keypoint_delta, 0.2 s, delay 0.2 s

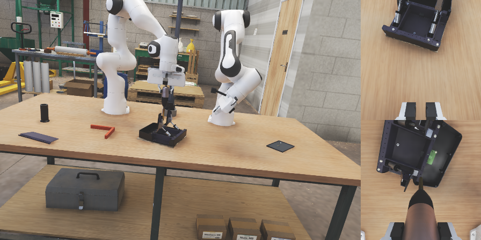R -50 284 1399, 0 100 -2, -100 0 2, 36. L 223 350 1327, -64 77 2, 3 0 100, 11. Camera 527, 3 30 95, 99 -10 0

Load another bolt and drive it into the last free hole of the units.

R500508500491499500510499500
